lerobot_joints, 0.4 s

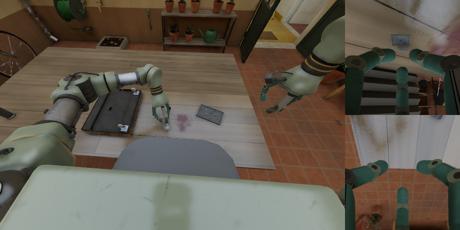R joints 114 69 -100 122 -116 117 -138, 382 -346 1020, 0 0 -100, 88 -48 0, 46, tips 0 -31 147, 26 16 147, -27 16 147. L joints 72 27 -89 89 -105 101 -4, 409 69 815, -47 -24 -85, 78 -55 -28, 23, tips 0 20 147, 17 -10 146, -17 -10 146. Torso joints 341. Base. Camera 95 4 1362, 53 4 -85, 7 -100 0
{"right_j1.pos": 113.8, "right_j2.pos": 69.2, "right_j3.pos": -100.3, "right_j4.pos": 122.1, "right_j5.pos": -116.0, "right_j6.pos": 117.4, "right_j7.pos": -138.0, "right_grip.pos": 32, "right_thumb_x.pos": 0.0, "right_thumb_y.pos": -31.1, "right_thumb_z.pos": 146.5, "right_index_x.pos": 26.5, "right_index_y.pos": 15.7, "right_index_z.pos": 146.6, "right_middle_x.pos": -26.6, "right_middle_y.pos": 15.7, "right_middle_z.pos": 146.6, "left_j1.pos": 72.0, "left_j2.pos": 27.1, "left_j3.pos": -88.9, "left_j4.pos": 88.7, "left_j5.pos": -105.2, "left_j6.pos": 100.9, "left_j7.pos": -3.8, "left_grip.pos": 16, "left_thumb_x.pos": 0.0, "left_thumb_y.pos": 19.6, "left_thumb_z.pos": 146.5, "left_index_x.pos": 17.0, "left_index_y.pos": -9.6, "left_index_z.pos": 146.2, "left_middle_x.pos": -16.5, "left_middle_y.pos": -10.0, "left_middle_z.pos": 146.5, "t1.pos": 341.3, "forward.pos": 0.0, "left.pos": 0.0, "turn_left.pos": 0.0}

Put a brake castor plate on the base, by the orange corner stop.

{"right_j1.pos": 113.8, "right_j2.pos": 69.1, "right_j3.pos": -100.3, "right_j4.pos": 121.9, "right_j5.pos": -116.0, "right_j6.pos": 117.4, "right_j7.pos": -138.1, "right_grip.pos": 32, "right_thumb_x.pos": 0.0, "right_thumb_y.pos": -30.3, "right_thumb_z.pos": 146.5, "right_index_x.pos": 26.0, "right_index_y.pos": 15.4, "right_index_z.pos": 146.4, "right_middle_x.pos": -26.2, "right_middle_y.pos": 15.1, "right_middle_z.pos": 147.0, "left_j1.pos": 76.0, "left_j2.pos": 23.5, "left_j3.pos": -96.5, "left_j4.pos": 116.5, "left_j5.pos": -136.0, "left_j6.pos": 100.5, "left_j7.pos": 31.5, "left_grip.pos": 21, "left_thumb_x.pos": 0.0, "left_thumb_y.pos": 22.9, "left_thumb_z.pos": 146.5, "left_index_x.pos": 20.3, "left_index_y.pos": -11.2, "left_index_z.pos": 146.3, "left_middle_x.pos": -20.0, "left_middle_y.pos": -11.6, "left_middle_z.pos": 146.5, "t1.pos": 341.1, "forward.pos": 0.0, "left.pos": 0.0, "turn_left.pos": 0.0}
